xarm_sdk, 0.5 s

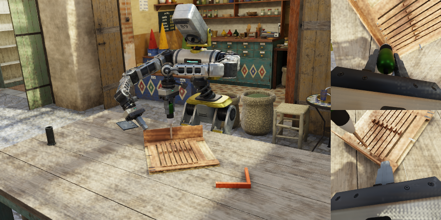R 564 -11 102, 0 71 -71, 100 0 0, 0. L 494 100 186, 1 0 -100, 100 0 1, 36. Base. Camera 1705 1019 677, -75 -59 -30, -60 80 -6
right.set_servo_cartesian([563.9, -11.0, 101.8, -179.9, -45.1, 89.7])
right.set_gripper_position(0)
left.set_servo_cartesian([493.7, 100.5, 186.3, 179.6, 0.1, 90.0])
left.set_gripper_position(275)
base.move(0.0, 0.0, 0.0)

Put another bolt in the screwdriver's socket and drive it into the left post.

right.set_servo_cartesian([563.7, -11.0, 99.6, -179.8, -45.0, 89.6])
left.set_servo_cartesian([494.0, 100.6, 189.7, 179.5, 0.0, 90.1])
left.set_gripper_position(198)
base.move(0.0, 0.1, 0.0)
